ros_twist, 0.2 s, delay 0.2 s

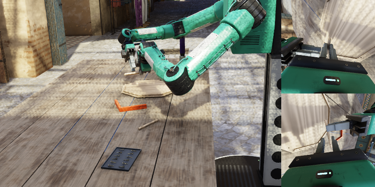R 623 -54 133, -30 64 -71, -30 65 70, 24. L 579 -38 116, 30 -64 -71, -29 64 -71, 9. Base. Camera 268 1773 589, 17 -94 -31, -99 -16 -5

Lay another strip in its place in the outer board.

right_twist: {linear: {x: -0.014, y: 0.032, z: -0.028}, angular: {x: 0.05, y: -0.01, z: -0.04}}
right_gripper: {position: 0.024}
left_twist: {linear: {x: 0.000, y: 0.000, z: 0.000}, angular: {x: 0.00, y: 0.00, z: 0.00}}
left_gripper: {position: 0.000}
cmd_vel: {linear: {x: 0.000, y: 0.000}, angular: {z: 0.00}}
